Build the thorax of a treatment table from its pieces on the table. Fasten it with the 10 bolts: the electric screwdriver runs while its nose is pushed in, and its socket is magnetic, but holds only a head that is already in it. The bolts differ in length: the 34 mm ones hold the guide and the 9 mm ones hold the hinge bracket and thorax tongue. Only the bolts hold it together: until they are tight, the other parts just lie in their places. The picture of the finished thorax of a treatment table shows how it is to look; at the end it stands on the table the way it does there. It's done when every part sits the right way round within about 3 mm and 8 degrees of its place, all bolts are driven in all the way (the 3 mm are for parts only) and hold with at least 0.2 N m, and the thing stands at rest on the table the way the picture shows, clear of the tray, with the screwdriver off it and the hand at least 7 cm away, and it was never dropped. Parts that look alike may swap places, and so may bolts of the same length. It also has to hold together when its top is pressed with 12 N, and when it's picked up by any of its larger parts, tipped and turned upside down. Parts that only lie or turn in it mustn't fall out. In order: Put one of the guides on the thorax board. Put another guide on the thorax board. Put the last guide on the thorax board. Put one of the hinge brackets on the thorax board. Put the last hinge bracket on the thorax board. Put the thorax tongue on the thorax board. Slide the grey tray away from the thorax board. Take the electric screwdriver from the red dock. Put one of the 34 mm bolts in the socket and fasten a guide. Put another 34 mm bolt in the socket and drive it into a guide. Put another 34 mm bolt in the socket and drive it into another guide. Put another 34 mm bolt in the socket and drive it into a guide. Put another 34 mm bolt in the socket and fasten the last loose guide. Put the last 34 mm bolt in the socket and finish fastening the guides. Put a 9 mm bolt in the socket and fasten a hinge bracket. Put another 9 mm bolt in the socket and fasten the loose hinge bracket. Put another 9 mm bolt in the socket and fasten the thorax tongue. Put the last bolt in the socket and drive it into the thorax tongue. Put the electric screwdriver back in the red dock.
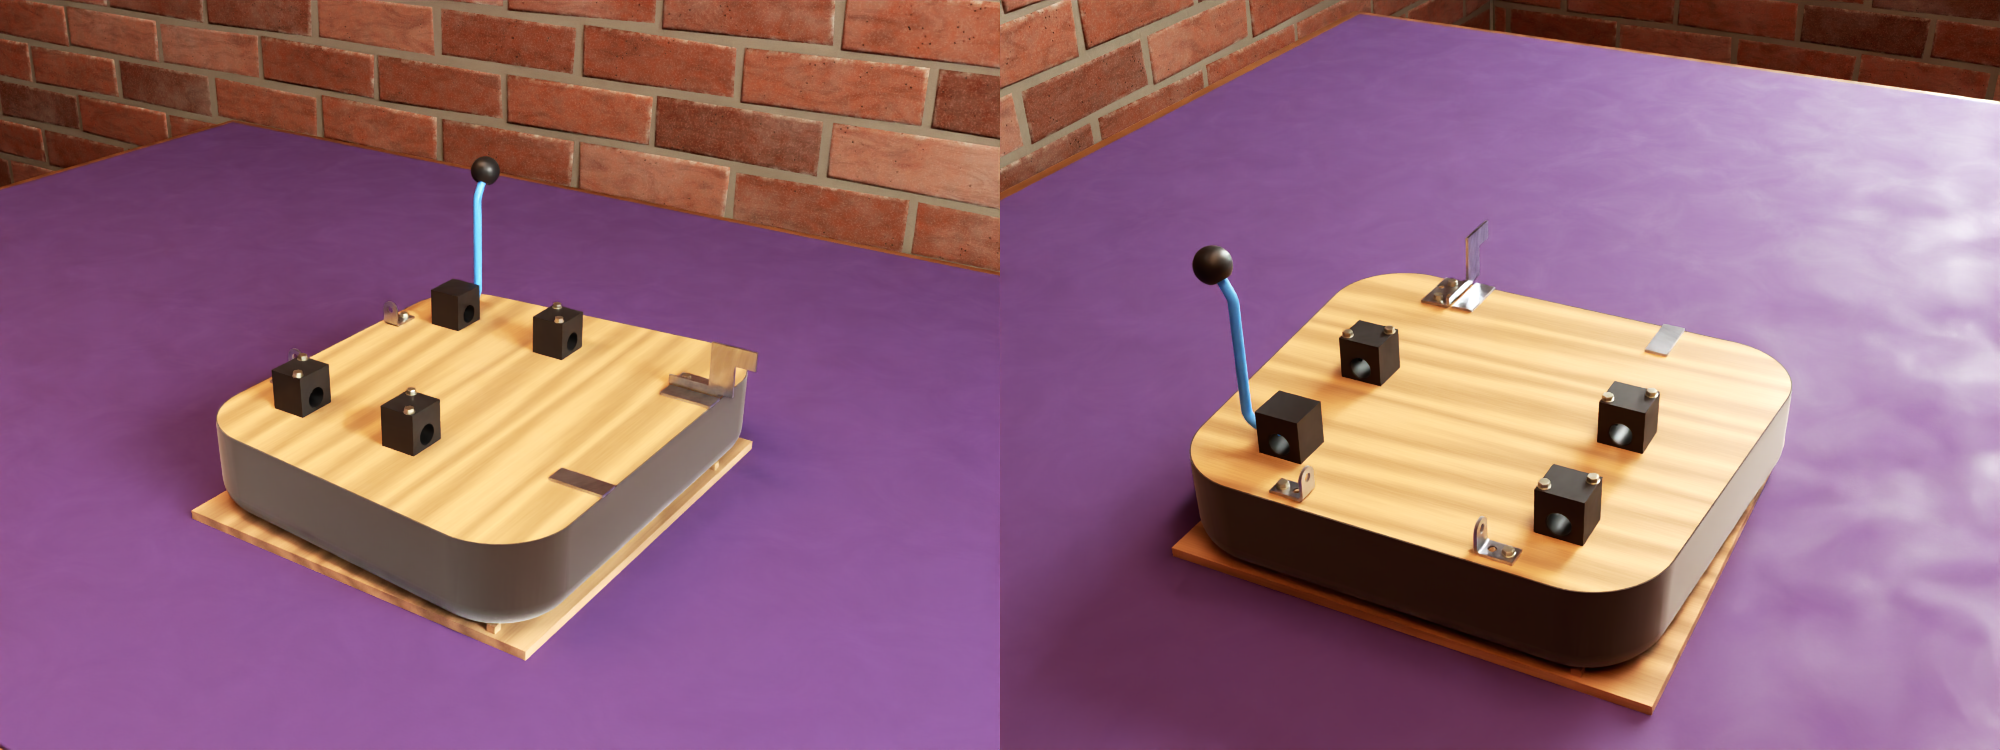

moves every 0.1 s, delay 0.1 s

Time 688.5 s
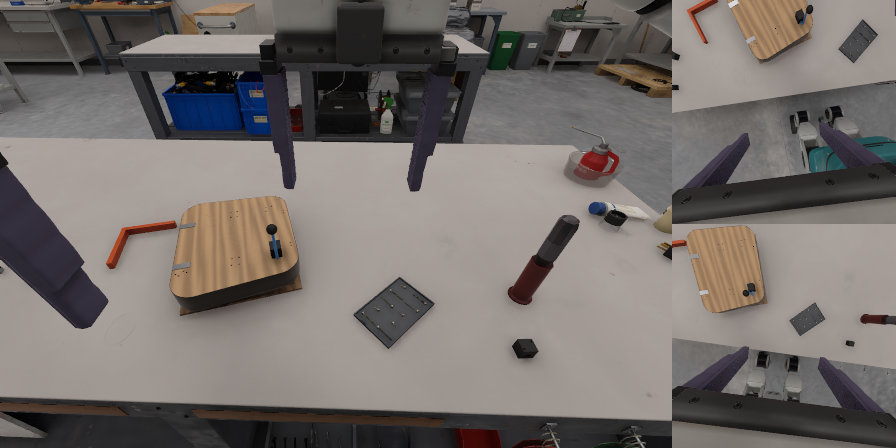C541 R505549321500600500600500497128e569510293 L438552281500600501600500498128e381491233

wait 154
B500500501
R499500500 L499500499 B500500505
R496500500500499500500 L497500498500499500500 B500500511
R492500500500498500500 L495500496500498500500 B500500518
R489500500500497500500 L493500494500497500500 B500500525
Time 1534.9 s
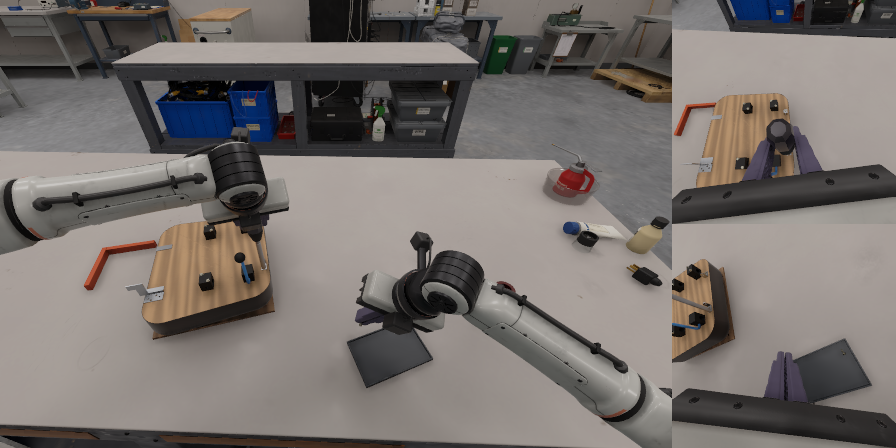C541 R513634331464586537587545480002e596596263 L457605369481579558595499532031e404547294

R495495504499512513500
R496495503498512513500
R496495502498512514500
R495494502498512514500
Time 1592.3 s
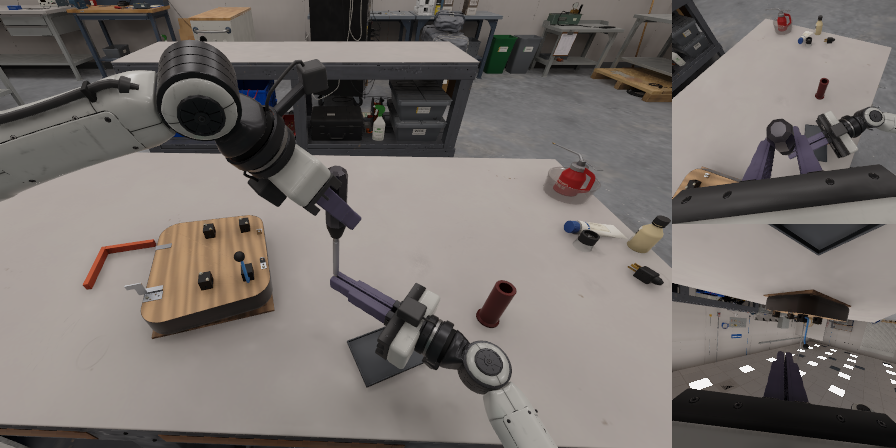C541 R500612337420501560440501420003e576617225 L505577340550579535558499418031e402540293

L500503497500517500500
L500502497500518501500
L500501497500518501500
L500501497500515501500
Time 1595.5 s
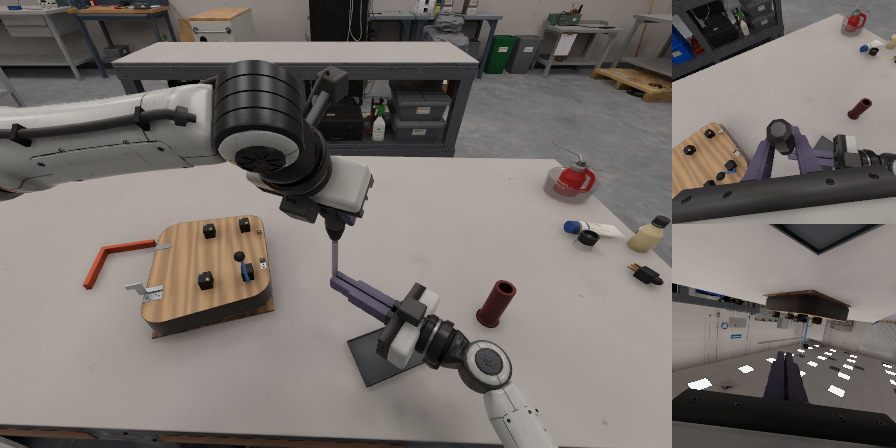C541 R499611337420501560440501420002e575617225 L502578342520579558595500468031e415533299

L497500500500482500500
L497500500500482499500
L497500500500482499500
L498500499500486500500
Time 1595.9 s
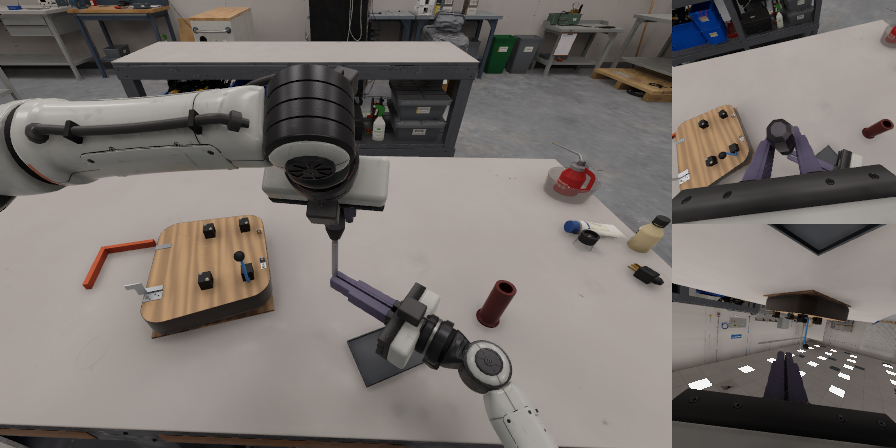C541 R500611337420501560440501420003e575617225 L500578343503579561600499496031e425531301

L501500499500496500500
L501500499499504500500
hold
L501500500499502499500
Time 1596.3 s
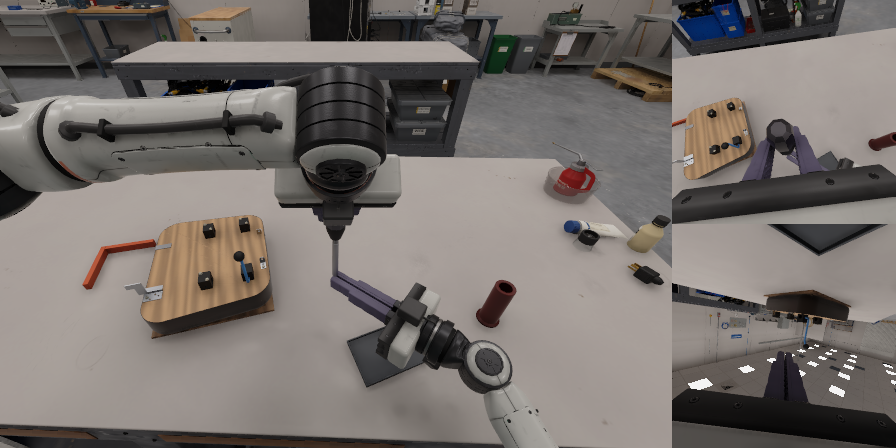C541 R500611337420501560440501420002e575617225 L500578342500579561600500500031e426531301

hold
L501500499
hold
hold
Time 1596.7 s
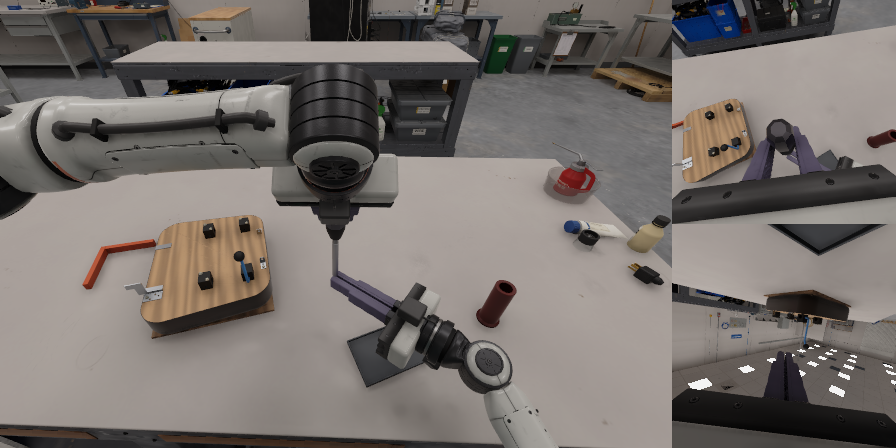C541 R500611337420501560440501420002e575617225 L500578342501579561600500499031e425531301

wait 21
R500499500500500501514
R500499500500500501512
hold
hold
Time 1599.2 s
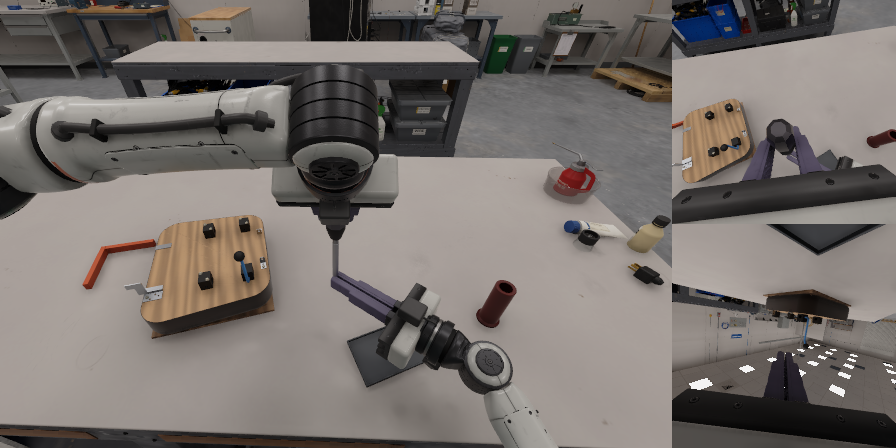C541 R500611337420500560440500420002e575617225 L500578342501579561600499499031e425531301

hold
hold
hold
R502501498
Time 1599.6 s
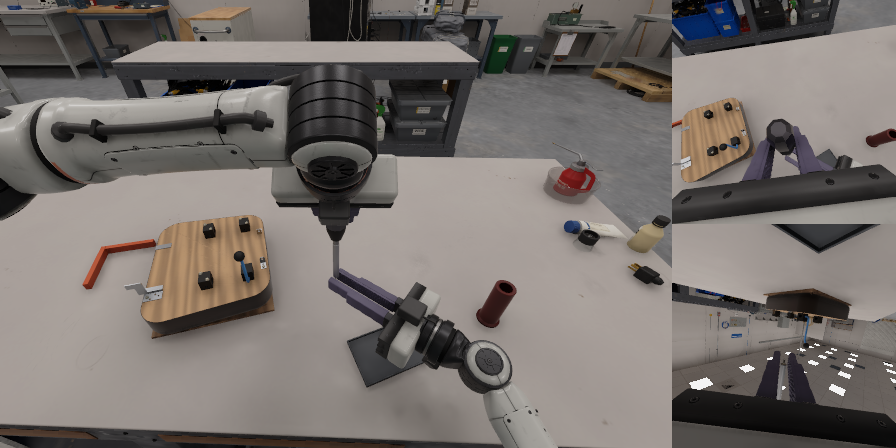C541 R500611337420500560440500420014e575617225 L501578342501579561600499499031e425532301

R504501496500500499500 L499498500
R510500493 L497495500
R515499491501500497500 L494491500
R519498491502501494500 L488482501
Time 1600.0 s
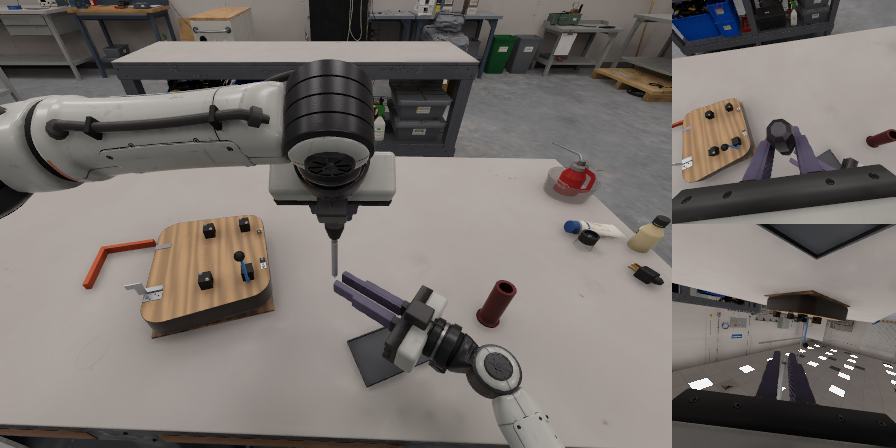C541 R504611334420502560440502420014e579616222 L499576342501579561600499499031e424531301

R521496493502501491500 L481473502
R523494497503501487500 L474469502
R524493501503502484500 L469471501
R524494502504501483500 L463480501
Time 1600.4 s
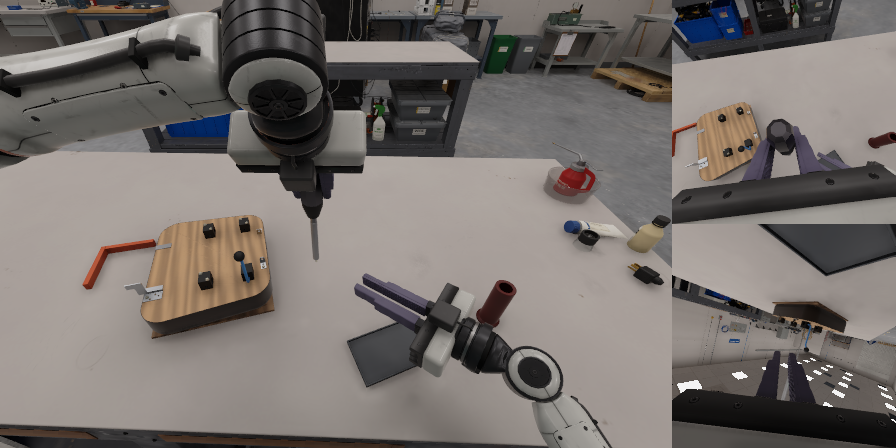C541 R514609333423515562440517422014e590613221 L488564343501579561600499499031e414526297

R525494502504500483500 L458489501e462498483
R525494503503500483500 L454495502
R524493503503500483512 L453497503500500501500
R524493503503500482500 L453499504
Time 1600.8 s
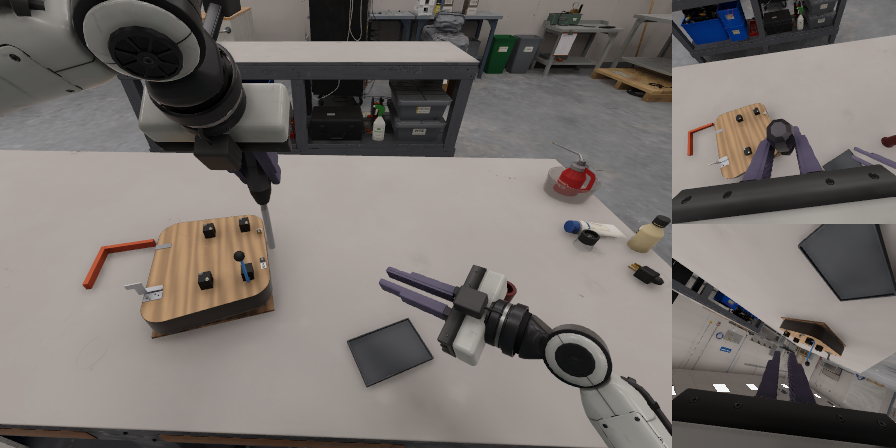C541 R525606334429531564447536423014e600608224 L468561344501579561600499499031e397528289

R524494502503499482521 L454498504
R524495503503499483500 L453498504500500500500
R524495503503499483529 L452499504e468506468
R524495502502498482500 L450499504
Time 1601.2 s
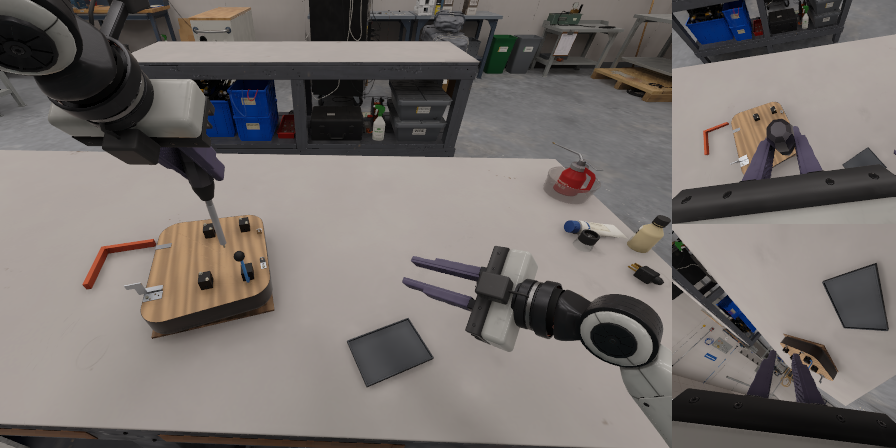C541 R536603335439546565460553425044e608602229 L447561346502579561600499498031e382532276

R525495502502497482506 L450499503
R526495502502497482500 L453502502
R526494501501497483500 L456505501
R526494501501497483500 L460512502
